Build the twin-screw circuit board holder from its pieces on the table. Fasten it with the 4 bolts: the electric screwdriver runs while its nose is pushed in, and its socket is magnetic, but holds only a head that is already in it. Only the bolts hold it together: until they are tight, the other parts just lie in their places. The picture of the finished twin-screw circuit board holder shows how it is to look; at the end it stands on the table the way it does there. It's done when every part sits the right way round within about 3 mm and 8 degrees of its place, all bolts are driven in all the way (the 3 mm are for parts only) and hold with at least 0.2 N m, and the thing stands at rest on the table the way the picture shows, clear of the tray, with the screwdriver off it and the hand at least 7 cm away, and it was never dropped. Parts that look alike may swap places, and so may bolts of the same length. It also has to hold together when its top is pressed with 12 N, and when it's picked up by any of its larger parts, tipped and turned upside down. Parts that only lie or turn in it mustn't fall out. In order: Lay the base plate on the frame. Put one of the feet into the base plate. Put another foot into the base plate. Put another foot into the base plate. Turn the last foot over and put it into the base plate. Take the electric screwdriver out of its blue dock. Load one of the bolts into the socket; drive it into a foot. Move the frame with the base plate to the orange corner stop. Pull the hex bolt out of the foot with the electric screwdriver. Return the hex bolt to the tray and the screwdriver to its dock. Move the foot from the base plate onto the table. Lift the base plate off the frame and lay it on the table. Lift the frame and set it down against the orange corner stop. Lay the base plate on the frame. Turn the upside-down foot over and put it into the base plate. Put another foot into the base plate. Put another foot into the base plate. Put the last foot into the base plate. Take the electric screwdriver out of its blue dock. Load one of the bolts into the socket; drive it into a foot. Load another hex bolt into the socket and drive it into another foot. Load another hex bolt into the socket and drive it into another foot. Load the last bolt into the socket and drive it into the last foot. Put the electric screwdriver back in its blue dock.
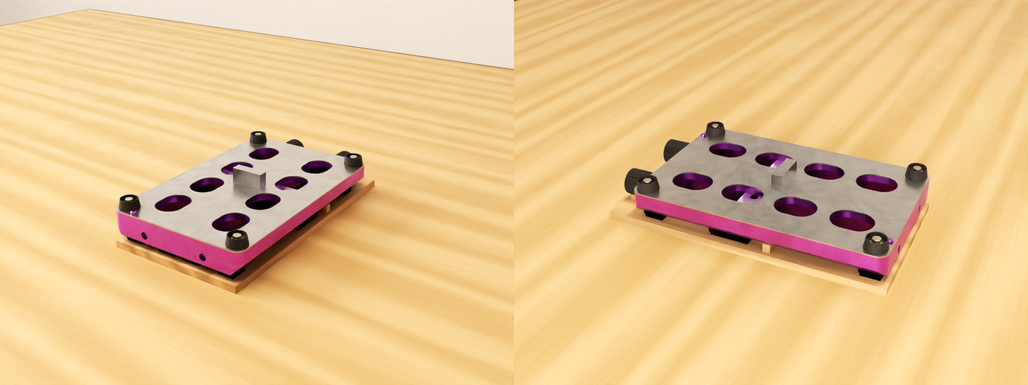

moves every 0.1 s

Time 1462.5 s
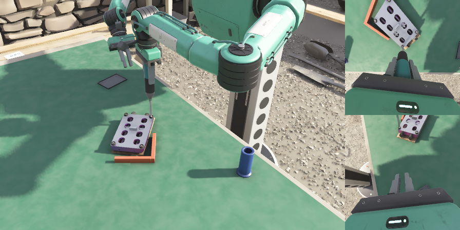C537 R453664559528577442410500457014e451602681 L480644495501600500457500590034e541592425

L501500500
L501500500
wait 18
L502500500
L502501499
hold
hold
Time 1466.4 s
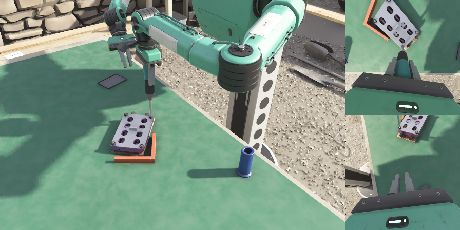C537 R453664559528577442410500457014e451602681 L480645495500600500457500590034e541593425

hold
hold
hold
hold
hold
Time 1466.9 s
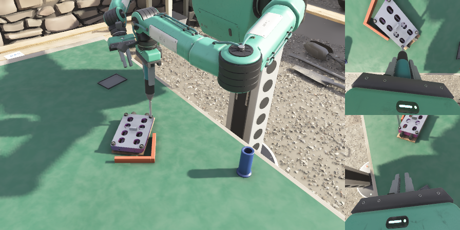C537 R453664559528577442410500457014e451602681 L480645495500600500457500590034e541593425

hold
hold
hold
hold
hold
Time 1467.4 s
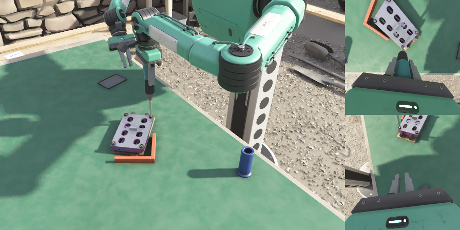C537 R453664559528577442410500457014e451602681 L480645495500600500457500590034e541593425

hold
hold
hold
hold
hold
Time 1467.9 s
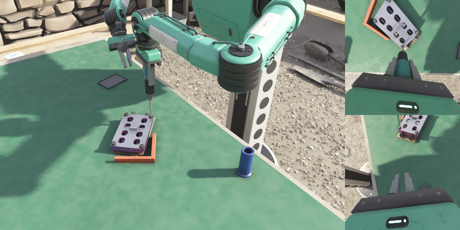C537 R453664559528577442410500457014e451602681 L480645495500600500457500590034e541593425

L502501500
L502500500
L502499500
L502498499
hold
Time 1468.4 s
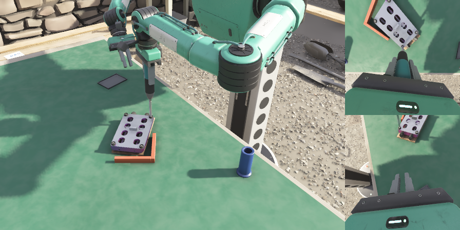C537 R453664559528577442410500457014e451602681 L480644495500600500457500590034e541593425

L502499500
hold
hold
hold
hold
hold
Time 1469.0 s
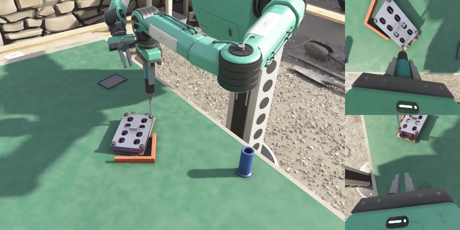C537 R453664559528577442410500457014e451602681 L480644495501600500457500590034e541593425

hold
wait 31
L502498500
L503498500
hold
hold
